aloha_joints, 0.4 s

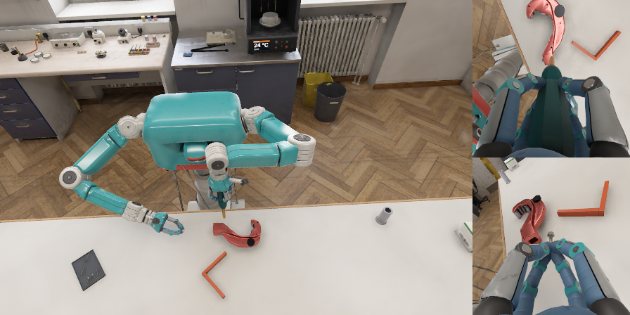R joints 47 58 -71 117 -84 11 -58, 405 -65 869, 23 90 -37, 26 -43 -87, 0, tips 0 -5 122, 6 0 122, 0 6 122, -6 0 122. L joints 100 51 -64 109 -69 99 113, 385 124 1087, 0 0 -100, 86 51 0, 25, tips 0 20 123, 19 0 123, 0 -19 123, -20 0 123. Torso joints 414. Base. Camera 956 196 1930, -67 -1 -74, 2 100 -4
[1.751, 0.884, -1.124, 1.895, -1.212, 1.727, 1.969, 0.20, 0.000, 0.020, 0.123, 0.019, 0.000, 0.123, 0.000, -0.019, 0.123, -0.020, 0.000, 0.123, 0.820, 1.021, -1.237, 2.036, -1.460, 0.185, -1.006, 0.00, 0.000, -0.005, 0.122, 0.006, 0.000, 0.122, 0.000, 0.006, 0.122, -0.006, 0.000, 0.122, 0.414, 0.000, 0.000, 0.000]

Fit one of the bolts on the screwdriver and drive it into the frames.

[1.763, 0.886, -1.125, 1.890, -1.202, 1.729, 1.966, 0.08, 0.000, 0.002, 0.113, -0.009, -0.001, 0.106, -0.001, 0.009, 0.105, 0.008, -0.001, 0.106, 0.732, 0.764, -1.266, 1.965, -1.816, -0.037, -1.100, 0.00, 0.000, 0.007, 0.114, -0.012, 0.000, 0.110, 0.000, -0.012, 0.110, 0.013, 0.000, 0.110, 0.411, 0.000, 0.000, 0.000]
